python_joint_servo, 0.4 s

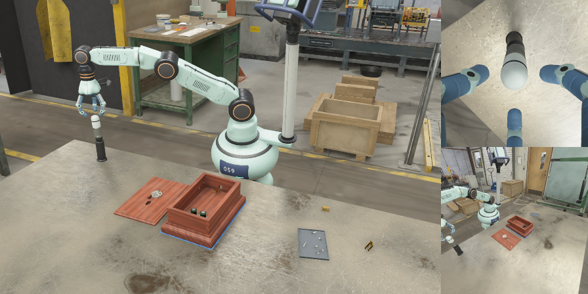R joints 67 49 36 11 92 -96, 268 -586 242, 0 4 -100, 87 50 2, 61, tips 0 -39 147, 33 20 147, -33 20 147. Torso joints 180. Base. Camera 1561 565 907, -82 -34 -45, -39 92 2
arm.servo_j([1.163, 0.862, 0.626, 0.187, 1.608, -1.679])
arm.gripper.move(0.061)
arm.move_thumb(0.000, -0.039, 0.147)
arm.move_index(0.033, 0.020, 0.147)
arm.move_middle(-0.033, 0.020, 0.147)
torso.move(0.180)
base.move(0.000, 0.000, 0.000)

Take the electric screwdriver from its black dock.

arm.servo_j([1.152, 0.885, 0.769, 0.205, 1.466, -1.701])
arm.gripper.move(0.062)
arm.move_index(0.034, 0.020, 0.147)
arm.move_middle(-0.034, 0.020, 0.147)
